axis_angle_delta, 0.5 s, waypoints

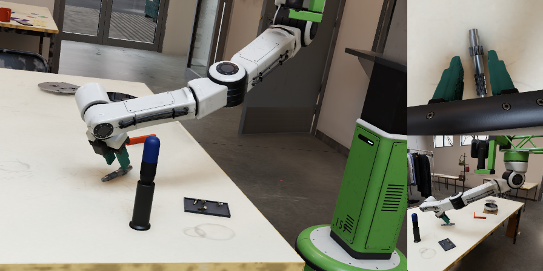R 815 118 47, -43 -44 -79, -72 69 1, 36. Base. Camera 1086 1523 553, -32 -91 -27, -94 28 17

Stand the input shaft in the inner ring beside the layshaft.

position: -0.1 0.0 -2.5; rotation: -0.02 -0.04 -1.00 0.5; gripper: 3.4
